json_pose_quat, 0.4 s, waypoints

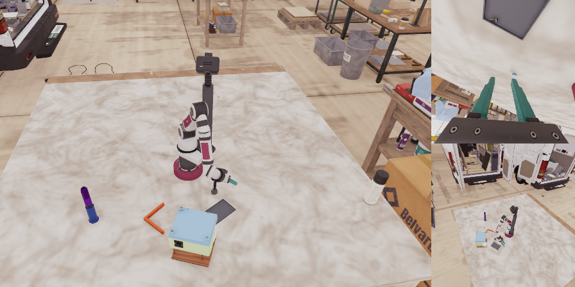R 14 299 98, -64 14 -75, 5 -97 -22, 36. Camera 1042 869 1292, -65 -43 -63, -57 82 3
{"arm": {"position": [0.014, 0.299, 0.098], "rotation": [0.097, -0.934, -0.063, 0.338], "gripper": 0.036}}

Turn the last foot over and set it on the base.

{"arm": {"position": [-0.084, 0.266, 0.055], "rotation": [0.014, -0.905, 0.040, 0.424]}}
